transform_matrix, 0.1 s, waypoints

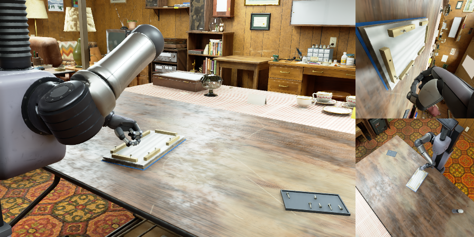R 395 -4 68, 3 -73 -68, 100 6 -3, 0, tips 15 35 88, 17 44 89, 5 37 60, -8 34 53. Base. Camera -301 -707 438, 76 59 -27, 62 -79 1
matrix: -0.067 0.997 0.025 0.395 0.678 0.064 -0.733 -0.004 -0.732 -0.032 -0.680 0.068; gripper: 0.000; thumb: 0.015 0.035 0.088; index: 0.017 0.044 0.089; middle: 0.005 0.037 0.060; ring: -0.008 0.034 0.053
base: 0.000 0.000 0.000

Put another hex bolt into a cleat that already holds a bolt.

matrix: 0.097 0.989 -0.110 0.415 0.802 -0.143 -0.580 -0.077 -0.589 -0.032 -0.807 0.068; thumb: 0.014 0.030 0.091; index: 0.015 0.049 0.092; middle: 0.005 0.037 0.062; ring: -0.008 0.034 0.055
base: 0.000 -0.001 0.000
